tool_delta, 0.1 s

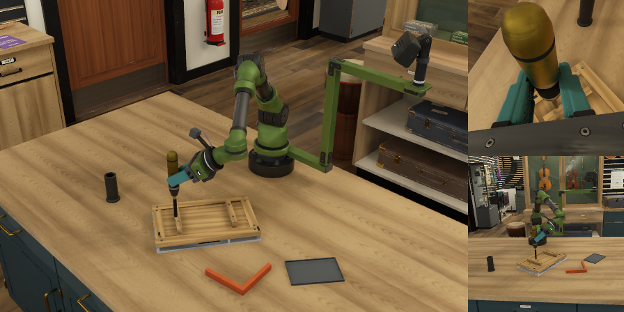R -167 843 1338, -80 56 22, 26 -1 96, 31. Camera 1051, 0 50 87, 100 0 0

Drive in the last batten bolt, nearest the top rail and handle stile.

R497497496500500500490
